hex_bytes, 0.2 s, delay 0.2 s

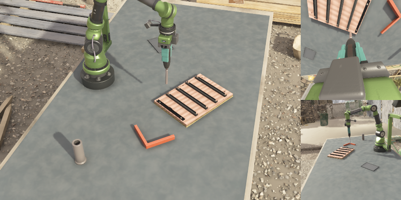R 53 945 1354, -1 100 1, -32 1 -95, 30. Camera 1203, -1 66 75, 100 2 0

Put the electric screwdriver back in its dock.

7BB9C266E800800800FEC
